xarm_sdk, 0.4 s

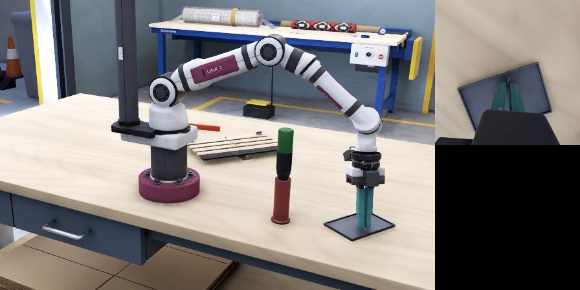R 20 -534 21, -14 -10 -98, -57 82 0, 6. Camera -1171 -719 600, 85 42 -32, 44 -90 2
arm.set_servo_cartesian([19.9, -533.8, 20.8, -179.9, -10.0, -145.0])
arm.set_gripper_position(63)

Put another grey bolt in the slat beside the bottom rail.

arm.set_servo_cartesian([58.3, -502.7, 60.4, -178.4, -5.8, -141.9])
arm.set_gripper_position(1)
